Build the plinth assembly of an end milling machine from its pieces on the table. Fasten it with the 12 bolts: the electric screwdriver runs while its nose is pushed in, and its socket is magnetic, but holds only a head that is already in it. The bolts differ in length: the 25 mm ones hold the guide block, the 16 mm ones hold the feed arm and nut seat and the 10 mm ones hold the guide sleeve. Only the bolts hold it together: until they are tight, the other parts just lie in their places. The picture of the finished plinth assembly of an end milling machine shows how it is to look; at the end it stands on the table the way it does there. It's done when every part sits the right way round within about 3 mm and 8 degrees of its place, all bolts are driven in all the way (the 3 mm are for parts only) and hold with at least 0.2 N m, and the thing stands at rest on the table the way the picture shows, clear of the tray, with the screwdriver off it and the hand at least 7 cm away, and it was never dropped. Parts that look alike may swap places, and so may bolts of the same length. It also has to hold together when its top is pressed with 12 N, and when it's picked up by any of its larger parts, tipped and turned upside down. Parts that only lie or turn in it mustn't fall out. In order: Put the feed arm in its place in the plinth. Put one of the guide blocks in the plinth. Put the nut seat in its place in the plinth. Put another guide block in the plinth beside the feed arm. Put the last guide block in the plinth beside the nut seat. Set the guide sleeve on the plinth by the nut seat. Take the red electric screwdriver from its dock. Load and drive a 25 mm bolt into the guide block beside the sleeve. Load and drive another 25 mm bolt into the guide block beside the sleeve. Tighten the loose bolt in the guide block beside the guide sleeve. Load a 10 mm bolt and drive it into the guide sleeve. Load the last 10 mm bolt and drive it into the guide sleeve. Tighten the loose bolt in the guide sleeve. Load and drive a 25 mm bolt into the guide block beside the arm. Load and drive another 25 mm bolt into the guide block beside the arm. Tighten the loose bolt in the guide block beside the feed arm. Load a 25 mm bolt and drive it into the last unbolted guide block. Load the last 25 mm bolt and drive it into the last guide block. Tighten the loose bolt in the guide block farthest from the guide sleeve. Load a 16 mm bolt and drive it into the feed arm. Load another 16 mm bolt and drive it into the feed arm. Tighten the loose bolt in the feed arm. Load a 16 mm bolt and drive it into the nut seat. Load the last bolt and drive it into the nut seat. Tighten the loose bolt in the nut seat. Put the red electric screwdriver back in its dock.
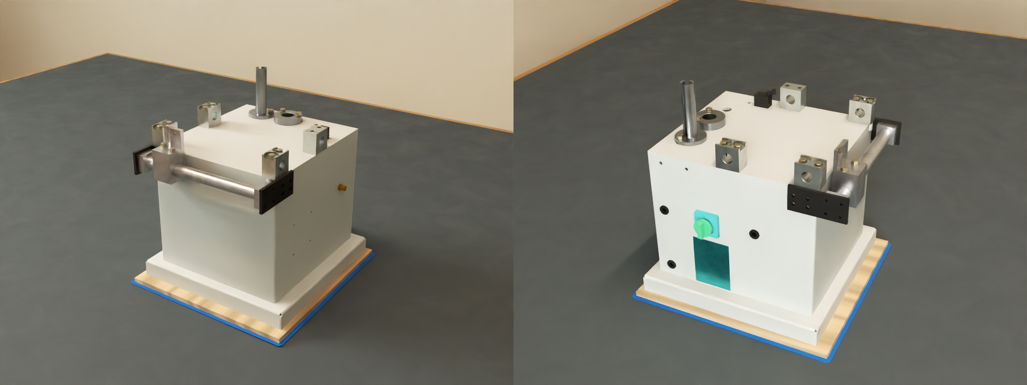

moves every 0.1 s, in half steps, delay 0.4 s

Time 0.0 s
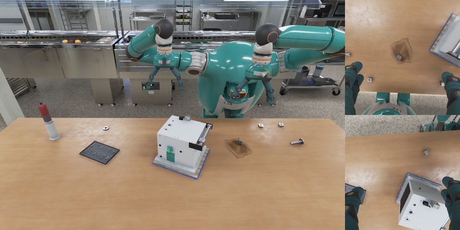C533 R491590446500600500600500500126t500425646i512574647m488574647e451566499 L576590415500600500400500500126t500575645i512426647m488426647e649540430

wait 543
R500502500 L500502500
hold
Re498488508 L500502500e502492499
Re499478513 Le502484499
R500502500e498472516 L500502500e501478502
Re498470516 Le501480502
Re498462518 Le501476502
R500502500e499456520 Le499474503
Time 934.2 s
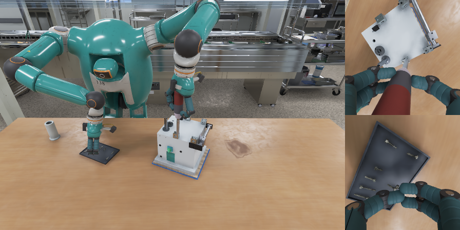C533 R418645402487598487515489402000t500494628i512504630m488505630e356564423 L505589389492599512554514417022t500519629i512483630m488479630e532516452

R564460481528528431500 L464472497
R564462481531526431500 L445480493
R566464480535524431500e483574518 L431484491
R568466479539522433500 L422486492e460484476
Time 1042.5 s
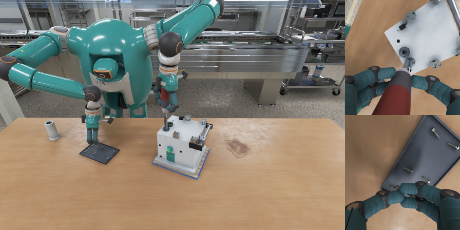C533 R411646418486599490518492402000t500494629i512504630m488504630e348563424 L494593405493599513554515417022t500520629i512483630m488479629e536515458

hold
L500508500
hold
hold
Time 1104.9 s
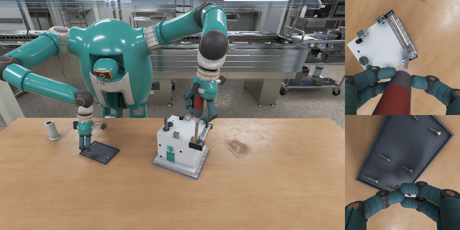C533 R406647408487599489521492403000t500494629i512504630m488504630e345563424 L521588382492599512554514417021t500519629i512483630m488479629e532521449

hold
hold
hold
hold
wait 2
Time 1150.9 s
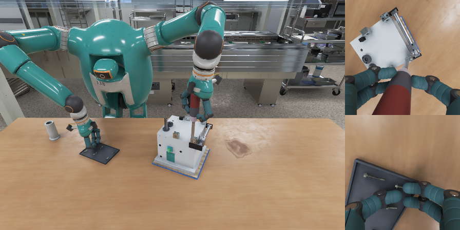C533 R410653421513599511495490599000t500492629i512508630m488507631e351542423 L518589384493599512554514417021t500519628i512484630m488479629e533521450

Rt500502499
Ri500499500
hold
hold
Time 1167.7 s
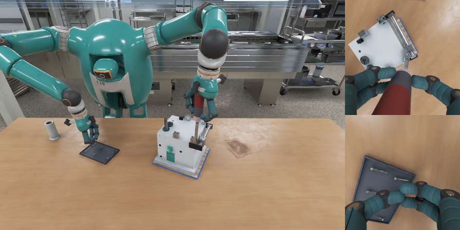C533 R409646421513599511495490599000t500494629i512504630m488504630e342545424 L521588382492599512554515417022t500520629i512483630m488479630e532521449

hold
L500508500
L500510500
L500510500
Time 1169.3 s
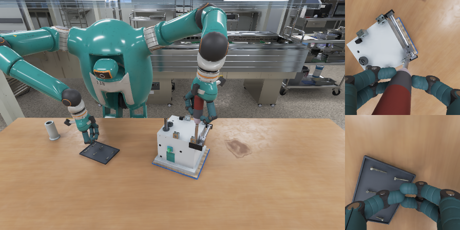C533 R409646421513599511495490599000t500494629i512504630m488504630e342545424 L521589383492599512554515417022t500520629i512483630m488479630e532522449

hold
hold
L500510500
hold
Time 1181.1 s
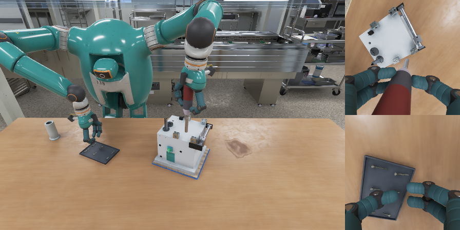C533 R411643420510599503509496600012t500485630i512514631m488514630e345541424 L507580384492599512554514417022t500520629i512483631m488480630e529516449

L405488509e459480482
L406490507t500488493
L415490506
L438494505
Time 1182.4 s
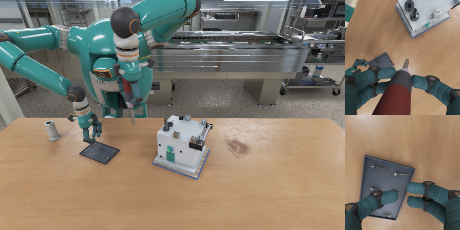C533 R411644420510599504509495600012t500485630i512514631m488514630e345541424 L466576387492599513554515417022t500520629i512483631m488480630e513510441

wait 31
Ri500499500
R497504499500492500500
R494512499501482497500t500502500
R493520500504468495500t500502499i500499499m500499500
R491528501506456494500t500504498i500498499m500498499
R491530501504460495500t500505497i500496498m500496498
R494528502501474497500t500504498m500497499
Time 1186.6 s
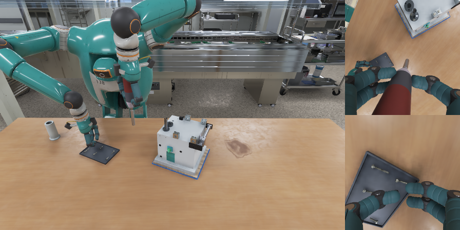C533 R409650421512599510477493597005t500490628i512511629m488512629e343548424 L466576387492599513554515417022t500520629i512483631m488480630e513510441

R500502500i500501501
hold
Ri500502501
hold
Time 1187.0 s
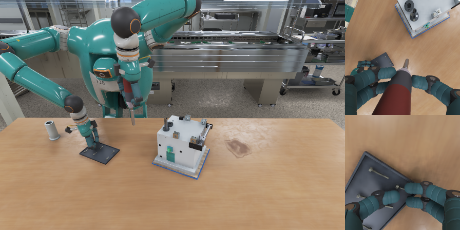C533 R409653421512599511474493596007t500487629i512511630m488512630e343550424 L466576387492599513554515417022t500520629i512483631m488480630e513510441

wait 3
Ri500502502
hold
Ri500503502
R502502499
R504502499
hold
R504502499i500502502
R504500499
R504500499
R502502499i500499499
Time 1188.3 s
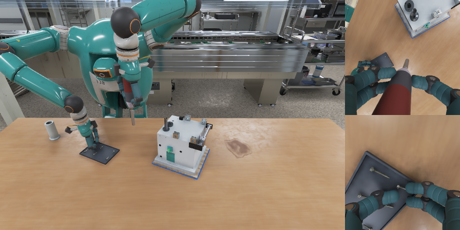C533 R410653421512599511474493596009t500487629i512513630m488512630e344550424 L466576387492599513554515417022t500520629i512483631m488480630e513510441

R500502500t500505500i500494499m500495500 Lm500509496
hold
Ri500494499
Rt500503500i500494499m500495500
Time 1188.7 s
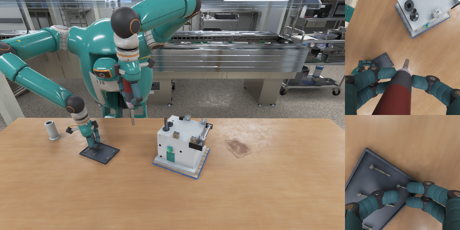C533 R410653420512599511474493596009t500487629i512514632m488512630e345551424 L466576387492599513554515417022t500520629i512483631m488480630e513510441

Rt500503500
R500502500t500499500i500499500m500499500
R500504500t500502499i500498499m500498499
hold
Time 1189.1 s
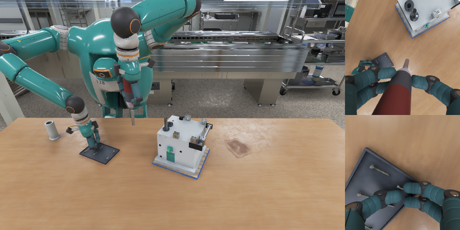C533 R410654420512599511474493596000t500491629i512508631m488508630e345551424 L466576387492599513554515417022t500520629i512483631m488480630e513510441

hold
R500502500
hold
hold
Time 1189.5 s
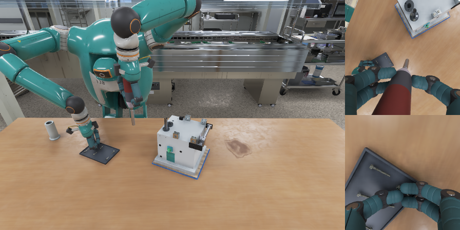C533 R410654420512599511474493596000t500493629i512505630m488505630e345551424 L466576387492599513554515417022t500520629i512483631m488480630e513510441

hold
Re450578512
Le498496501
R494502499
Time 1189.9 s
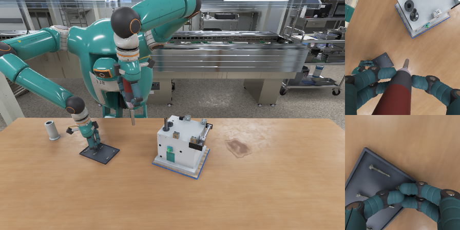C533 R410654420512599511474493596000t500494629i512504629m488504630e345551424 L466576387492599513554515417022t500520629i512483631m488480630e513510441

R498492497
R501488502
R502474499
R500468500 Li500512493
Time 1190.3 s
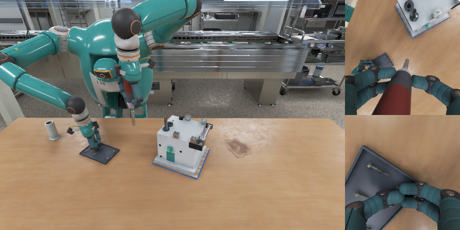C533 R410654420511599511474492596000t500494628i512504629m488504630e339560425 L466577387492599513554515417022t500520629i512483631m488480630e513510441

R499472503
R501480502
hold
R500498500
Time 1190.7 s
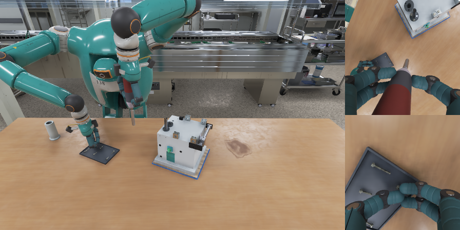C533 R410650420512599511474493596000t500494629i512504630m488504630e338558426 L466576387492599513554515417022t500520629i512483631m488480630e512510441

hold
hold
hold
hold
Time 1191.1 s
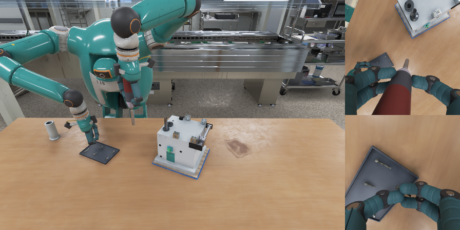C533 R410647420512599511474493596000t500494629i512504630m488504630e337556426 L466576387492599513554515417022t500520629i512483631m488480630e512510441

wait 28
Lt500487492
hold
hold
hold
hold
hold
hold
R503498498499496496500
R512494492499486488500
R522488486498472479500
R535478474495456467500
R547470466489444455500
R553468464484438448500
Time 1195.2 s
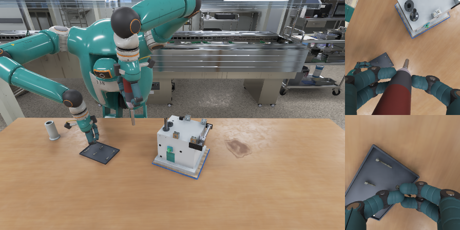C533 R412646420515598511470494595000t500494629i512504630m488504630e336556426 L466576387492599513554515417022t500520629i512483631m488480630e512510441

R558468464479436447500
R559468465473438446500
R559470465468442445500
R556470465465446444500
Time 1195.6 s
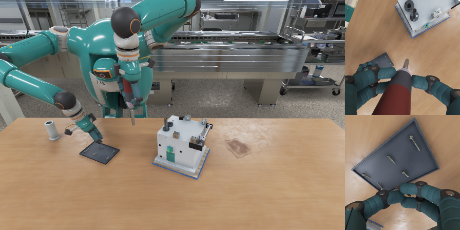C533 R422640414539591515437514576000t500494629i512504630m488504630e332562428 L466576387492599513554515417022t500520629i512483631m488480630e513510441

R556468465459450443500
R557470467454456442500
R559472465451460441500
R559472463447464442500
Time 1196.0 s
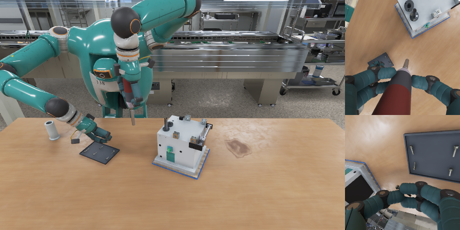C533 R435633406565574520426555537000t500494629i512504630m488504630e333575430 L466576387492599513554515417022t500520629i512483631m488480630e513510441

R559472463444468441500
R560474464442474442500
R560474464442480442500
R559472465441486444500
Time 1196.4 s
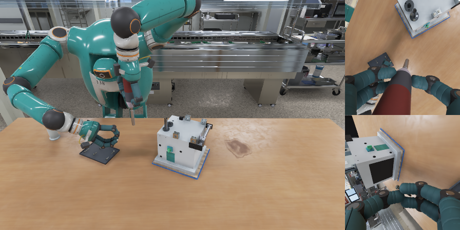C533 R448626398585548522452588491000t500494628i512504630m488504630e342590434 L466576387492599513554515417022t500520629i512483631m488480630e512510441

R552476473445492450500
R538482482458496463500
R524488489474498476500
hold
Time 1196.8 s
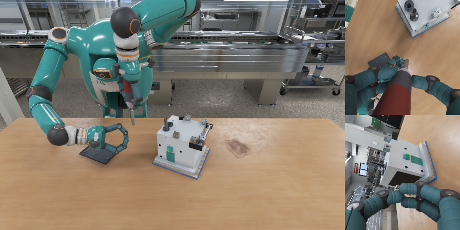C533 R459620391595522522490588454000t500494628i512504630m488504630e355598436 L466576387492599513554515417022t500520629i512483631m488480630e512510441

R502500499496502498500
hold
hold
hold
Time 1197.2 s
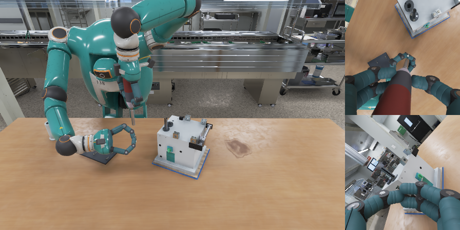C533 R467616388597504522512573432000t500494628i512504630m488504630e372598437 L466576387492599513554515417022t500520629i512483631m488480630e512510441

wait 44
R500498500501500502500 L500502500500502500500
R500498500501500504500 L500506500500506500500
R498500501498500508500 L501514502500510500500
R497500499499500513500 L501524502500514500500
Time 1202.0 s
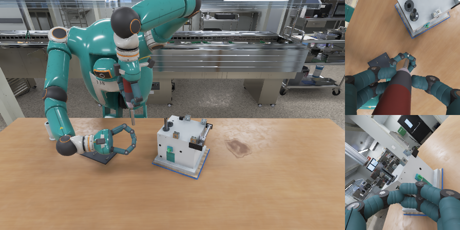C533 R467616388598504521512572432000t500494628i512504630m488504630e371599438 L466576387492599513554515417022t500520629i512483631m488480630e512510441

R497500499499500513500 L500528500500518500500
R497500499499500510500 L498528501500520500500
R498500501500500507500 L498524501500518500500
L500518500500512500500
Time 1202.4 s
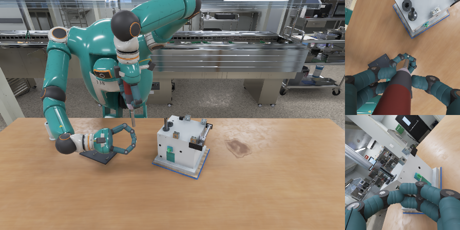C533 R466617388597510521507573432000t500494628i512504630m488504630e369598437 L467580387493599513548515414022t500520629i512483631m488480630e513511440

L500508500500506500500
hold
hold
hold
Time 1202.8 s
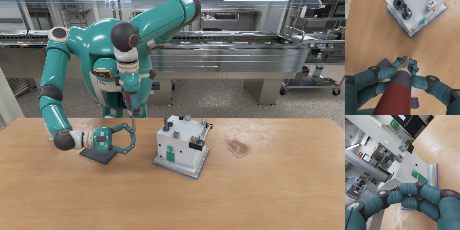C533 R466616388596516521503573431000t500494628i512504630m488504630e367597436 L466585387495599514537515408022t500520629i512483631m488480630e512514438

hold
hold
hold
hold
hold
hold
hold
L500500500
hold
hold
L500498500
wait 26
L500500500
L500506500500490500500
L500510500501484502500
L500510500
L498508501
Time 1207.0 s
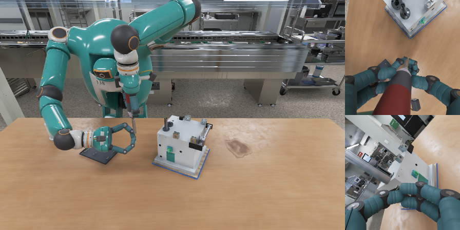C533 R466617388596515521503573432000t500494628i512504630m488504630e367597436 L466586387495599514536515408022t500520629i512483631m488480630e512514438

L498506501
L500506500
hold
L500502500500498500500
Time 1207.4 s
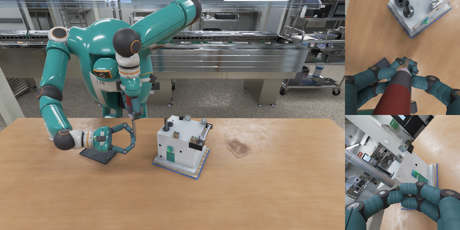C533 R466617388596516521503573432000t500494628i512504630m488504630e367597436 L466588387493599514542516411022t500520629i512483631m488480630e513515438

L500500500500492500500
hold
L501500497498510501500
L501500497498516501500
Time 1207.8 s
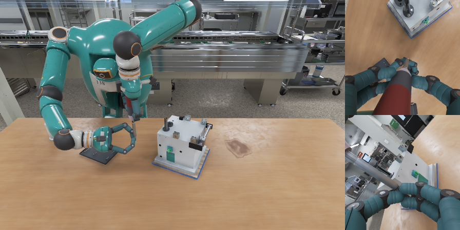C533 R466617388596516521503573432000t500494628i512504630m488504630e367597436 L466589387493599514542516411022t500520629i512483631m488480630e513516438

L498500501500498500500
L498498504500484500500
L501498504500500500500m500509497
L504500502500516500500
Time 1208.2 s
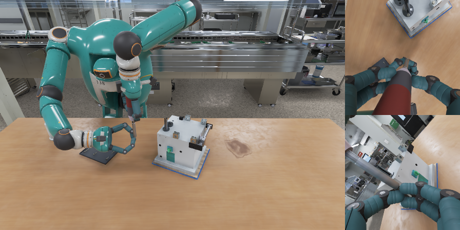C533 R466617388596516521503573432000t500494629i512504630m488504630e367597436 L466590386493599514540515409022t500520629i512483631m488480630e513516438

L502502499500504500500
L501502497500490500500
L499500498500496500500
R500498500 L498500501500506500500
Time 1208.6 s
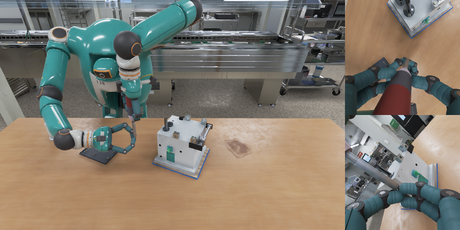C533 R466617388596516521503573432000t500494629i512504630m488504630e367597436 L467590387493599514540515410022t500520629i512483631m488480630e514516438

L498502501502502499500m500509496
L500502500502494499500
L500500500500496500500
hold
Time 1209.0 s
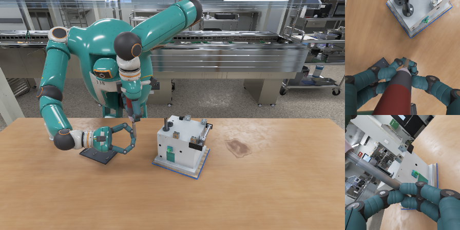C533 R466617388596515521503573432000t500494629i512504630m488504630e367597436 L466590387493599514541515410022t500520629i512483631m488480630e514516438

L500498500500502500500
L500496500
L500494500
L500490500
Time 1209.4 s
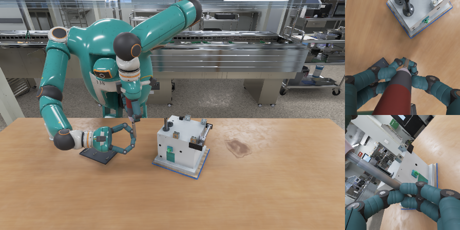C533 R466617388597515521503573432000t500494629i512504630m488504630e367597436 L466590387493599514543515411022t500520629i512483631m488480630e513516438

L499486503
L499488503
Ri500499500 L501492502
L500496500
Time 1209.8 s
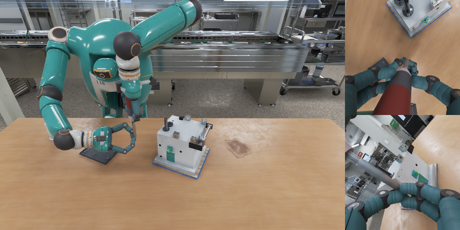C533 R466616388597515521503573432000t500494629i512504630m488504630e367597436 L466589387493599514543515411022t500520629i512483631m488480630e513516438

hold
Rt500501499
hold
hold
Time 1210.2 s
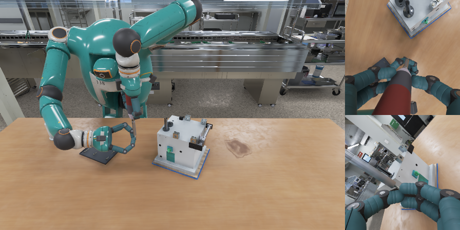C533 R466616388596515521503573432000t500494629i512504630m488504630e367597436 L466588387493599514543515411022t500520629i512483631m488480630e514515438

hold
hold
Rm500499500
hold
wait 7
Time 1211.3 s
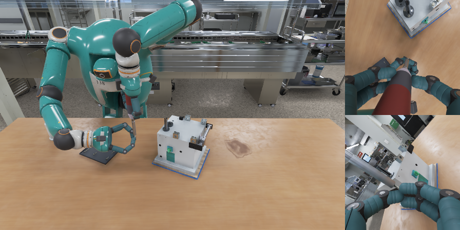C533 R466616388596515521503573432000t500494629i512504630m488504630e367597436 L466588387493599514543515411022t500520629i512483631m488480630e513515438

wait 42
Lm500509495
hold
hold
hold
hold
hold
L500496500
Rt500497500i500504500m500503500 L500492500
Rt500493501i500509501m500508501 L500484500
Rt500484501i500516500m500517500 L500478500
R500500500t500493501i500508501m500508501 L500474500
Rt500489500i500512500m500512500 L502474499e496484505
R496502498t500497500i500504500m500504500e498502497 L515470504
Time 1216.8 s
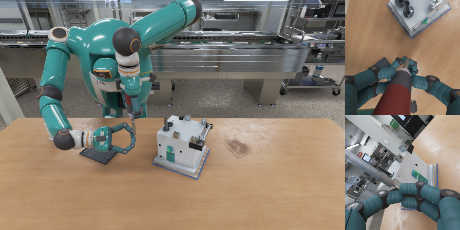C533 R466616388596516521503573432000t500491629i512507630m488506630e367597436 L466586387493599514543515411022t500520629i512483631m488480630e513515438

R486506497t500492501i500508500m500508500 L534462515500498500500e526486524
R478492496502500503500t500498500i500502500m500502500e486486500 L555442521498498501500
R466520506515504512500 L575466529502496499500
R454522507531510525500t500508499i500495500m500495500 L585464530502494499500e555492550
